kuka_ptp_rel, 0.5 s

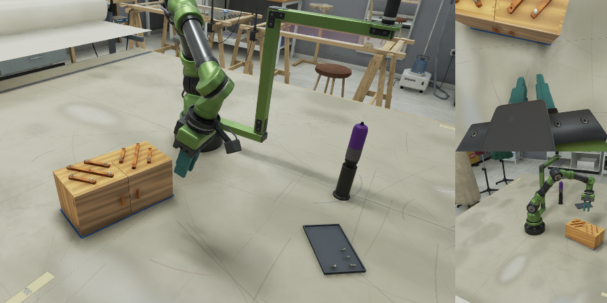R joints -10 30 38 93 -60 93 113, 355 207 915, 3 -31 -95, -99 -11 0, 20. Camera 879 607 1348, -75 -42 -51, -52 85 6

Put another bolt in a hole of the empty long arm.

PTP_REL {A1 -8.66, A2 5.41, A3 3.25, A4 -2.76, A5 -7.13, A6 -2.40, A7 -8.71}
GRIP(23.0)
